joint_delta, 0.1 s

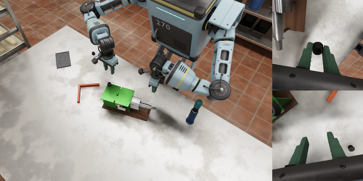R joints 84 44 -77 112 71 -92 66, 432 -192 131, 0 0 -100, 1 -100 0, 40. L joints 76 30 -74 119 64 -101 8, 369 98 125, 0 0 -100, -96 -28 0, 22. Torso joints 464. Base. Camera 996 430 1074, -47 -35 -81, -62 79 2

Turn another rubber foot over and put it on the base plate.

R460572491568477529502500 L547435489411520510536478 B500500500
